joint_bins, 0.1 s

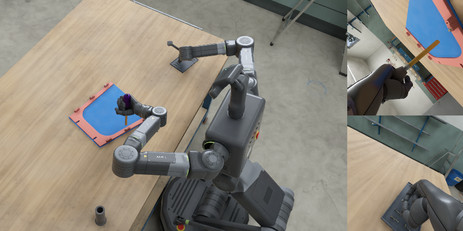R joints 75 72 -79 106 41 -94 132, 484 -491 13, 24 -3 -97, -2 -100 3, 0, tips 18 41 104, 19 54 106, 7 45 63, -11 43 56, -22 42 51. L joints 105 33 -105 127 8 -90 8, 557 120 199, 81 58 -10, -56 81 18, 0, tips 35 -62 103, 20 -36 71, 6 -34 71, -9 -30 68, -21 -28 66. Torso joints 184. Base. Camera -3 1028 1631, 17 -57 -80, -89 -44 12

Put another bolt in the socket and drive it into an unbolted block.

129 129 129 129 129 126 127 1 128 128 128 128 128 128 128 128 128 128 128 128 128 128 128 128 128 128 128 128 128 128 0 128 128 128 128 128 128 128 128 128 128 128 127 128 128 128 128 128 128 128
